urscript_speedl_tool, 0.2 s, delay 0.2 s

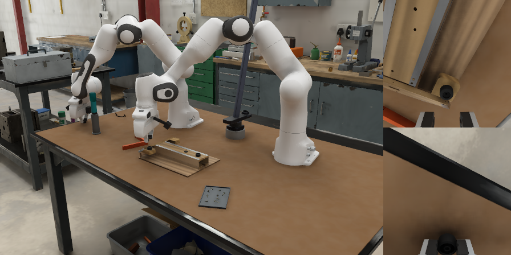R -633 661 2079, 0 100 0, 33 0 95, 21. L -198 582 1555, 0 100 0, -28 0 -96, 29. Camera 686, 0 33 95, 100 1 0

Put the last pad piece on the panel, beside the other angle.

speedl(in_tool([-0.001, 0.000, -0.175, 0.00, 0.00, 0.00]), a=5) # right
rq_move(210) # right
speedl(in_tool([0.045, 0.015, -0.116, 0.43, -0.63, -0.16]), a=5) # left
rq_move(145) # left
